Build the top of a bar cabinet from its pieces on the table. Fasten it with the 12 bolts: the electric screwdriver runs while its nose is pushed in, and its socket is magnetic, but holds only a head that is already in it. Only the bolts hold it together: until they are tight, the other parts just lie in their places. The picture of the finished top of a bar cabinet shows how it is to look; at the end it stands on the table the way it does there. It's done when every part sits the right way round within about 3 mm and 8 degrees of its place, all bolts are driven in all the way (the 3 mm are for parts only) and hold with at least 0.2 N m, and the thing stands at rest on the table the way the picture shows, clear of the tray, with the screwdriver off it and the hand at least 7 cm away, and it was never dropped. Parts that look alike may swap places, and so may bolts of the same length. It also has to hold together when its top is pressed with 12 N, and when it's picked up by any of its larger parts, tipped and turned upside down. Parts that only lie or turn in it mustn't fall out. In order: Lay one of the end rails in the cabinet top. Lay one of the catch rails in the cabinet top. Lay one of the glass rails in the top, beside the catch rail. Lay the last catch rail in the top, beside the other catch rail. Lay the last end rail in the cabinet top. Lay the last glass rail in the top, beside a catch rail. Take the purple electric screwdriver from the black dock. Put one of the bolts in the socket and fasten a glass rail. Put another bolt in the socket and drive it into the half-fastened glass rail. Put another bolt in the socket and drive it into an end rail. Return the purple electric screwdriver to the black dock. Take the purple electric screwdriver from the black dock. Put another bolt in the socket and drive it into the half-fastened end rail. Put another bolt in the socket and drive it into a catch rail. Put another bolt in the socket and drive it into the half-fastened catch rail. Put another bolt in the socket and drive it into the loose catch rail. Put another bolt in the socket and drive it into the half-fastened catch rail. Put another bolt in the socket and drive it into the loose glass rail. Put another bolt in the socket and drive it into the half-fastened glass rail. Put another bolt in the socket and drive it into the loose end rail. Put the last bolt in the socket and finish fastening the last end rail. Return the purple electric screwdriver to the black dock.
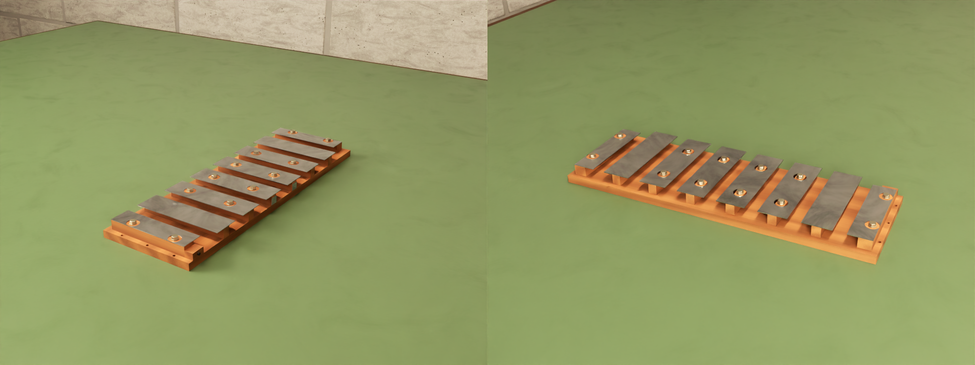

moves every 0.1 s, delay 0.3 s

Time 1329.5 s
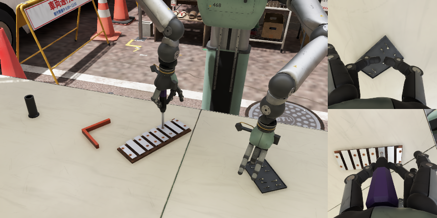C533 R499666509493599511576498565021t500479644i523577645m500518645r477578645e465553549 L582690454495600503550500586006t500512628i523397629m500489631r477399631e635594500

hold
R500504503
hold
R500504503
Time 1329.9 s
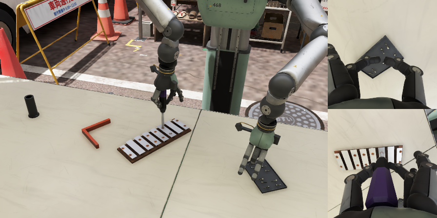C533 R499666509493599511576498565021t500479644i523577645m500518645r477578645e465553549 L582690454495600503550500586006t500512628i523397629m500489631r477399631e635594500

hold
hold
R500505503
hold
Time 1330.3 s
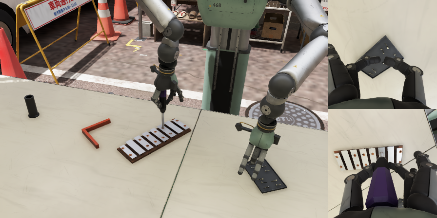C533 R499666509493599511576498565021t500479644i523577645m500518645r477578645e465553549 L582690454495600503550500586006t500512628i523397629m500489631r477399631e635594500

hold
hold
hold
hold
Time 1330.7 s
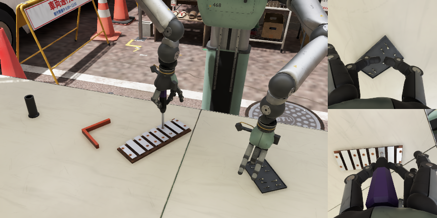C533 R499666509493599511576498565021t500480644i523577645m500518645r477578645e465553549 L582690454495600503550500586006t500512628i523397629m500489631r477399631e635594500

hold
Re477566511
Le497500500
R494503505501500500500t500523490m500466482e487538507
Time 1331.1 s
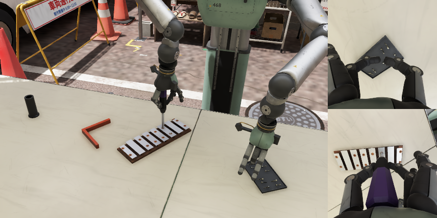C533 R499666509493599511576498565021t500479644i523577645m500518645r477578645e465553549 L582690454495600503550500587006t500512628i523397629m500489631r477399631e635594500

hold
hold
hold
hold
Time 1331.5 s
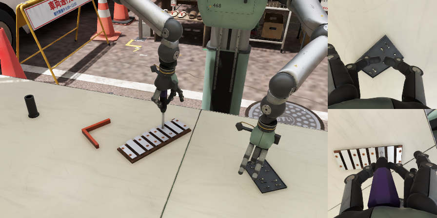C533 R499666509493599511576498565021t500480644i523577645m500519645r477578645e459568551 L582690454494600503550500587006t500512628i523397629m500489631r477399630e635594500

R499504502
R499505503
hold
hold
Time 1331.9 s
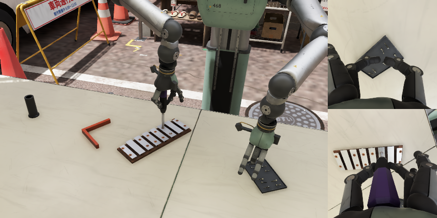C533 R499667509493599511575498566021t500480644i523577645m500519645r477578645e459569552 L582690454495600503550500586006t500512628i523397629m500489631r477399630e635594500

hold
hold
hold
R499505502
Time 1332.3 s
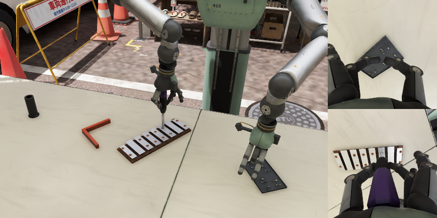C533 R499667509493599511575498566021t500480644i523577645m500519645r477578645e459569552 L582690454495600503550500586006t500512628i523397629m500489631r477399630e635594500

L500500501
R500504503 L501504501500499500500
L501509501500497500500
R500505503 L502513500500496500500
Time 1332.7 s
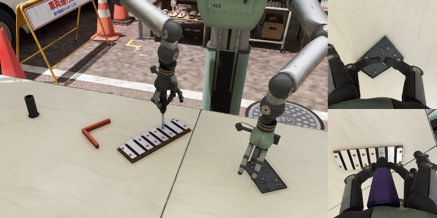C533 R499667509493599511575498566021t500480644i523577645m500519645r477578645e459569552 L582690454495600503550500586006t500512628i523397629m500489631r477399630e635594500

L502515500500496500500
L501516501500496500500
L500513501499497500500
L500508501
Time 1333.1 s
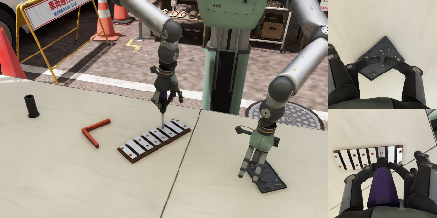C533 R499667509493599511575498566021t500480644i523577645m500519645r477578645e459569552 L582695454494600503546500589006t500512628i523397629m500489631r477399630e634597500

L501505501
L501504501500500500500
L500504501
L499503501
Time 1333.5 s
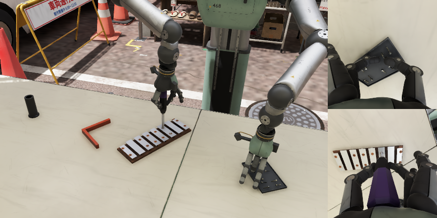C533 R499667509493599511575498566021t500480644i523577645m500519645r477578645e459569552 L582700454494600503543500590006t500512628i523397629m500489631r477399630e633600501

hold
L500500501
R499505502 Lt500498500m500502500r500499499
Lt500496500m500504500
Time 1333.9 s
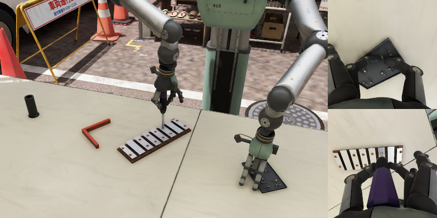C533 R499667509493599511575498566021t500480644i523577645m500519645r477578645e459569552 L582702454494600503543500590005t500512628i523397629m500489630r477399630e632600501

Lm500504500
Lt500496501m500504501r500498498
L500499501t500497501m500504501
Lt500501500m500501500
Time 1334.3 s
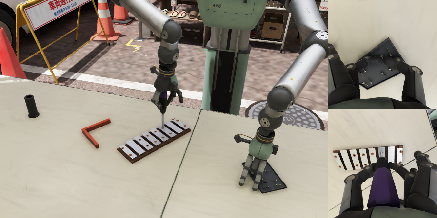C533 R499667509493599511575498566021t500480644i523577645m500519645r477578645e459569551 L582702454494600503543500590001t500510628i523397629m500492630r477400631e632600501

L501499501t500499498i500502502m500504497r500500499
L501496501i500505504r500502502
L500492502t500496498i500506505m500505497r500503502
L500487502i500506505r500503502
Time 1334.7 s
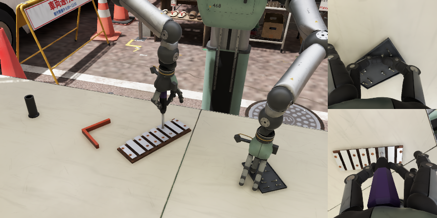C533 R499667509494599511575498566021t500480643i523577645m500519645r477578645e459569551 L582702454494600503543500590000t500509629i523397629m500494631r477400632e632600501

L501485501i500506505m500506497r500504503
R500504503 L500486501t500496497i500506505m500507496r500507505
L500490502i500505504
L500494502i500504503r500507504
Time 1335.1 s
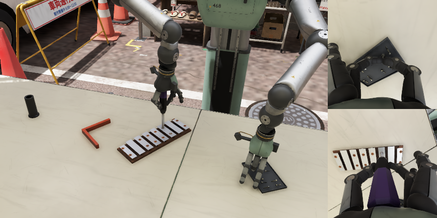C533 R499667509494599511575498566021t500480644i523577645m500519645r477578645e459569551 L583699454494600502543500590000t500508628i523403634m500494630r477404635e634599501

Lr500506503
R499505503 Lt500496498i500502501r500505503
Lr500506503
Lr500506503
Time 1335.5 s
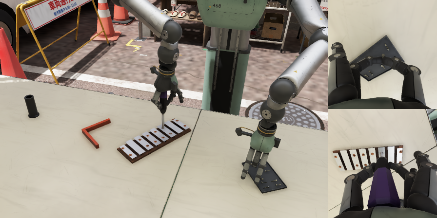C533 R499667509493599511575498566021t500480644i523577645m500519645r477578645e459569551 L583695454494600503543500590000t500508628i523409639m500494630r477411640e636597501

Li500503502r500504502
Li500504502r500504501
Lt500498499i500503502m500504498r500501500
Li500499499r500497498
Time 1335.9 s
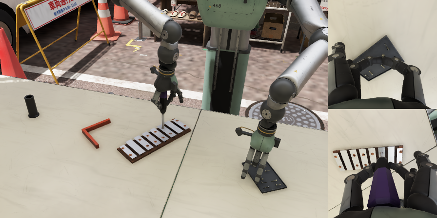C533 R499667509493599511575498566021t500480644i523577645m500519645r477578645e459569552 L583694454494600503543500590000t500508628i523411640m500494630r477419644e636597501

Li500498499r500493497
Li500497498m500505497r500493497
Lt500497498r500495497
Li500498498r500497498
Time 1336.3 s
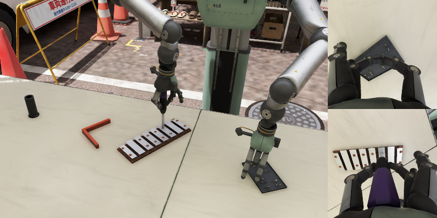C533 R499667509493599511575498566021t500480644i523577645m500519645r477578645e459569552 L583694454494600503543500590000t500508629i523414642m500495630r477420644e636597501

Li500499499
Li500501500
hold
Lr500499500
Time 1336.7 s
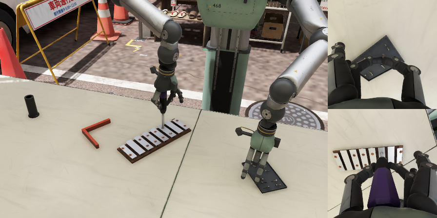C533 R499667509493599511575498566021t500480644i523577645m500519645r477578645e459569552 L583694454494600503543500590000t500508628i523412640m500495630r477414641e636597501

hold
Li500499500
hold
hold
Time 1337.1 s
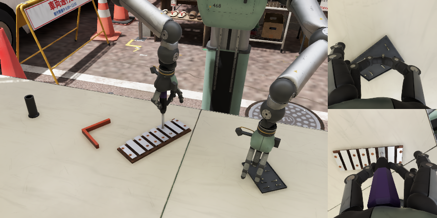C533 R499667509493599511575498566021t500480644i523577645m500519645r477578645e459569552 L583694454494600503543500590000t500508628i523413640m500495630r477413640e636597501

hold
hold
Lt500498499
hold
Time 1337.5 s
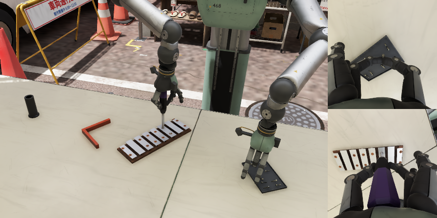C533 R499667509493599511575498566021t500480644i523577645m500519645r477578645e459569552 L583694454494600503543500590000t500508628i523412640m500495630r477412640e636597501

hold
hold
hold
hold
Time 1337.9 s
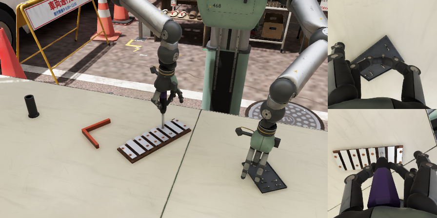C533 R499667509493599511575498566021t500480644i523577645m500519645r477578645e459569552 L583694454494600503543500590000t500508628i523412640m500495630r477412640e636597501

hold
Lr500501500
Li500501500
hold
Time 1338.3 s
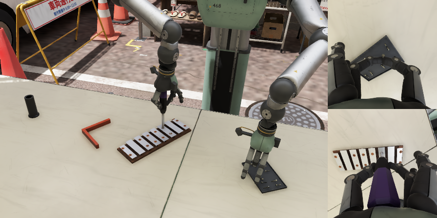C533 R499667509493599511575498566021t500480644i523577645m500519645r477578645e459569552 L583694454494600503543500590000t500508628i523412640m500495630r477412640e636597501

Li500502501r500501500
Lr500501501
hold
hold
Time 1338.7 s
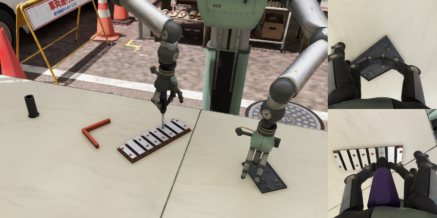C533 R499667509493599511575498566021t500480644i523577645m500519645r477578645e459569552 L583694454494600503543500590000t500508628i523413640m500495630r477413640e636597501

hold
Li500501500
hold
hold
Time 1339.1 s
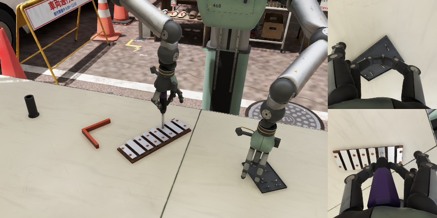C533 R499667509493599511575498566021t500480644i523577645m500519645r477578645e459569552 L583694454494600503543500590000t500508628i523414641m500495630r477414641e636597501

hold
Lr500501500
hold
hold
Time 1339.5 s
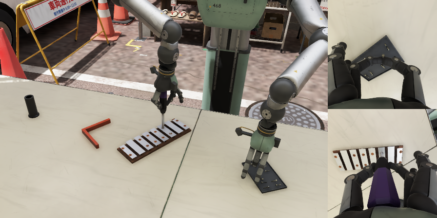C533 R499667509493599511575498566021t500480644i523577645m500519645r477578645e459569552 L583694454494600503543500590000t500508628i523415641m500495630r477414641e636597501

hold
hold
hold
hold
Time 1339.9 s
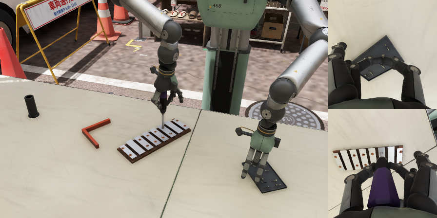C533 R499667509493599511575498566021t500480644i523577645m500519645r477578645e459569552 L583694454494600503543500590000t500508628i523415641m500495630r477415642e636597501

hold
hold
hold
hold
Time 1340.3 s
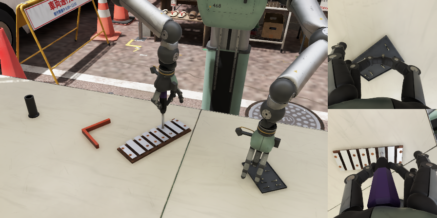C533 R499667509493599511575498566021t500480644i523577645m500519645r477578645e459569552 L583694454494600503543500590000t500508628i523415641m500495630r477415641e636597501

hold
hold
hold
hold
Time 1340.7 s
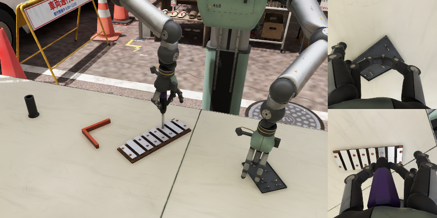C533 R499667509493599511575498566021t500480644i523577645m500519645r477578645e459569552 L583694454494600503543500590000t500508628i523415641m500495630r477415641e636597501

hold
hold
hold
hold
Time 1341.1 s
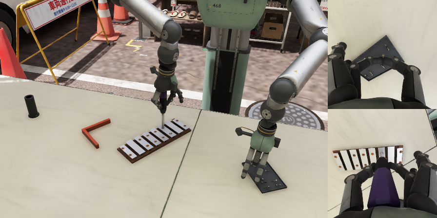C533 R499667509493599511575498566021t500480644i523577645m500519645r477578645e459569552 L583694454494600503543500590000t500508628i523415641m500495630r477415641e636597501

hold
hold
hold
hold
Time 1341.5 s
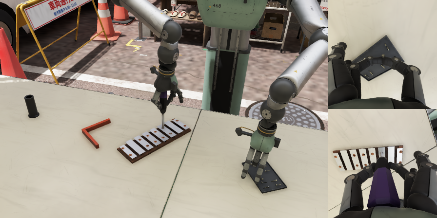C533 R499667509493599511575498566021t500480644i523577645m500519645r477578645e459569552 L583694454494600503543500590000t500508628i523415641m500495630r477415641e636597501

hold
hold
hold
hold
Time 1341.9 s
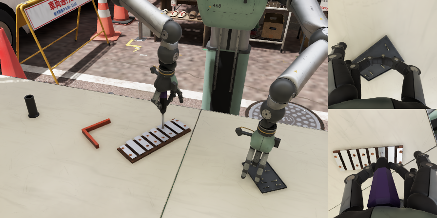C533 R499667509493599511575498566021t500480644i523577645m500519645r477578645e459569552 L583694454494600503543500590000t500508628i523415641m500495630r477415641e636597501

hold
hold
hold
Rm500466483
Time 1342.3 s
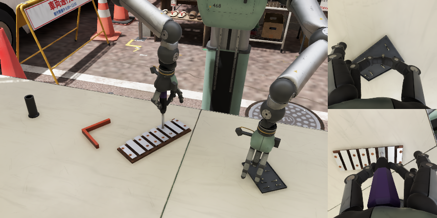C533 R499667509493599511575498566021t500480644i523577645m500519645r477578645e459569552 L583694454494600503543500590000t500508628i523415641m500495630r477415641e636597501

hold
hold
hold
hold
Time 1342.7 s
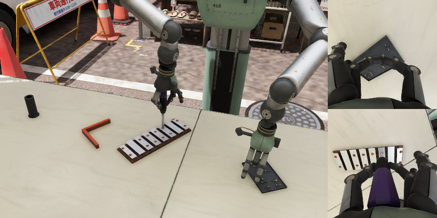C533 R499667509493599511575498566021t500480644i523577645m500519645r477578645e459569552 L583694454494600503543500590000t500508628i523415641m500495630r477415641e636597501

hold
hold
hold
hold
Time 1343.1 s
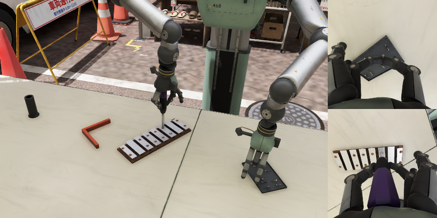C533 R499667509493599511575498566021t500480644i523577645m500519645r477578645e459569552 L583694454494600503543500590000t500508628i523415641m500495630r477415641e636597501

hold
hold
hold
hold
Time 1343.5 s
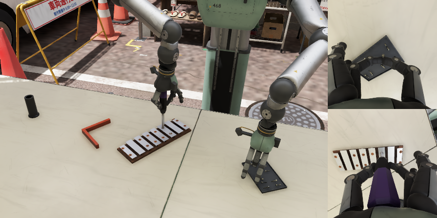C533 R499667509493599511575498566021t500480644i523577645m500519645r477578645e459569552 L583694454494600503543500590000t500508628i523415641m500495630r477415641e636597501

hold
hold
hold
hold
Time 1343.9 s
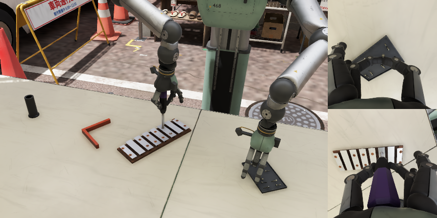C533 R499667509493599511575498566021t500480644i523577645m500519645r477578645e459569552 L583694454494600503543500590000t500508628i523415641m500495630r477415641e636597501

hold
hold
hold
hold
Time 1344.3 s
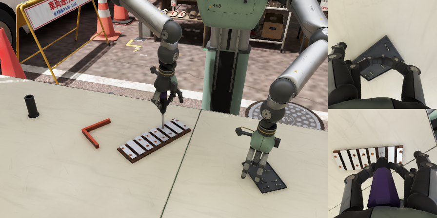C533 R499667509493599511575498566021t500480644i523577645m500519645r477578645e459569552 L583694454494600503543500590000t500508628i523415641m500495630r477415641e636597501

hold
hold
hold
hold
